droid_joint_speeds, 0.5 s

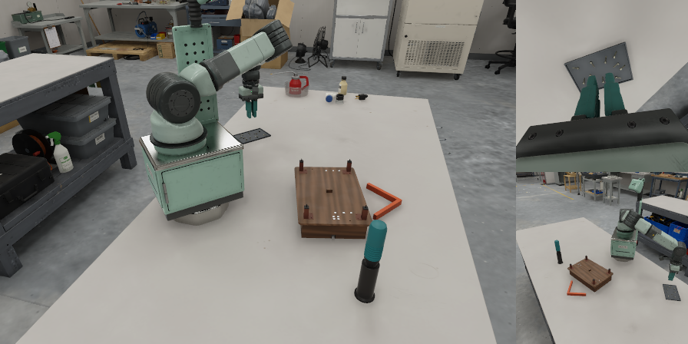R joints -96 72 61 88 -68 64 -1, -361 380 121, 0 0 -100, -8 -100 0, 13. Camera 920 -245 697, -76 39 -52, 46 89 -2

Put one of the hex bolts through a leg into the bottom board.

[-0.19, 0.19, 0.13, -0.37, -0.08, 0.20, -0.34, 0.86]
